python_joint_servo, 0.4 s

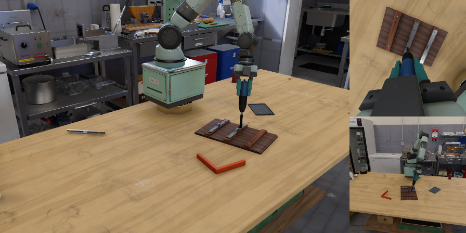R joints -47 36 -31 126 7 18 62, 392 61 171, 17 -22 -96, -72 -69 3, 35. Camera 1220 -1065 647, -69 60 -40, 66 75 0
arm.servo_j([-0.827, 0.624, -0.541, 2.204, 0.117, 0.308, 1.078])
arm.gripper.move(0.035)

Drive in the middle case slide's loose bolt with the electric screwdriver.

arm.servo_j([-1.066, 0.693, -0.691, 2.238, 0.097, 0.277, 1.221])
arm.gripper.move(0.000)
